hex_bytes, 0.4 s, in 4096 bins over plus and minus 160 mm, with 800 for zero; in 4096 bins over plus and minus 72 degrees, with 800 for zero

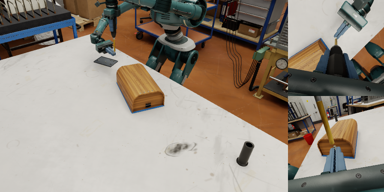R -185 684 1353, 66 16 -74, -75 1 -66, 2. L -173 515 1345, 0 100 0, 41 0 91, 31. Base. Camera 1586, 1 60 80, 100 -1 0

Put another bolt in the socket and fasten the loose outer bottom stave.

8527E0821800800800F84800800800800800800FFF800800800
